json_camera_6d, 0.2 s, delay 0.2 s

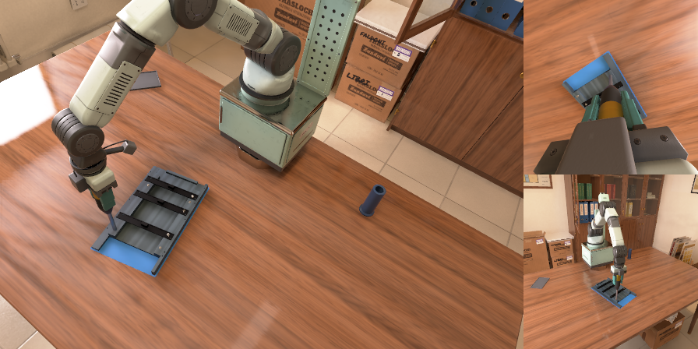R -379 56 883, -12 61 78, -73 -59 35, 37. Camera 1703, 12 -62 -78
{"arm": {"position": [-0.379, 0.056, 0.883], "rotation": [-0.669, 0.529, -0.522, -0.733, -0.586, 0.346], "gripper": 0.037}}

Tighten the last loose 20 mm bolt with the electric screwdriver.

{"arm": {"position": [-0.379, 0.058, 0.885], "rotation": [-0.669, 0.528, -0.522, -0.733, -0.585, 0.347], "gripper": 0.000}}
